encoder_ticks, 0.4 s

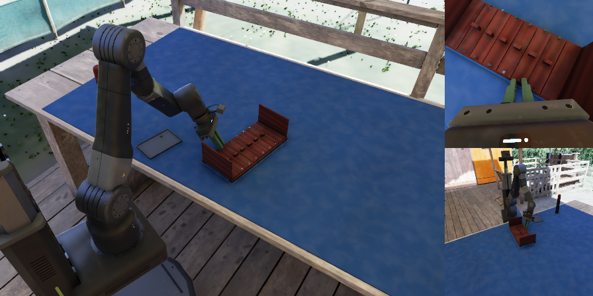R joints -26 34 107 -44 41 110, 526 64 30, 30 -36 -88, -76 -65 1, 11. Torso joints 303. Base. Camera -75 -755 958, 44 59 -68, 79 -61 -2
1751,2429,3267,1552,2516,3298,11,303,0,0,2048

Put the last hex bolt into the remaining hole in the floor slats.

1739,2369,3265,1661,2507,3283,16,303,0,0,2048
